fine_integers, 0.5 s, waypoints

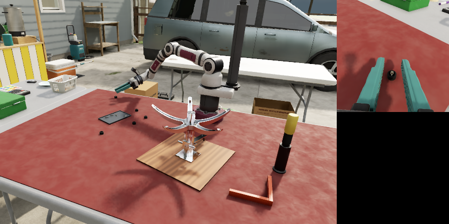R -52 -611 49, 66 -65 -37, -70 -71 -2, 29. Camera 1217 218 557, -86 -32 -40, -36 93 3
-5188,-61062,4912,21262,-8942,14539,2893

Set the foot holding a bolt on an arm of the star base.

-6766,-59301,4169,23016,-9830,12157,2893
